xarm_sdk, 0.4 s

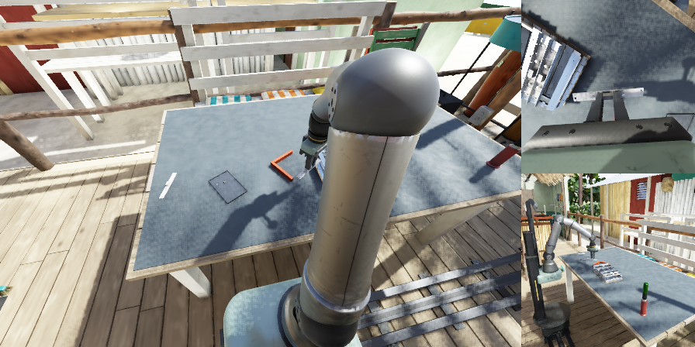R 467 -148 120, 0 0 -100, -54 84 0, 17. Base. Camera 10 134 629, 66 -14 -74, -20 -98 0
arm.set_servo_cartesian([467.1, -148.0, 120.1, 179.9, 0.2, -147.1])
arm.set_gripper_position(130)
base.move(0.0, 0.0, 0.0)

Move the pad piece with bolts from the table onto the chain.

arm.set_servo_cartesian([485.3, -217.1, 121.8, 179.7, 0.3, -126.8])
arm.set_gripper_position(86)
